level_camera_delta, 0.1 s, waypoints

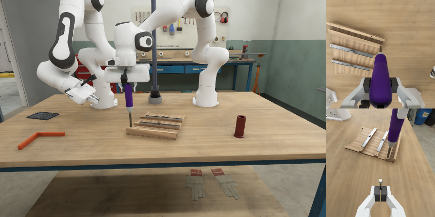R -329 274 894, 83 55 4, 7 -4 -100, 2. L -163 210 866, 1 100 -1, -100 1 -4, 34. Camera 1186, 0 33 94, 100 0 0

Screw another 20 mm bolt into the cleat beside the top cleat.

R514497494504503495498 L500506500500500502466
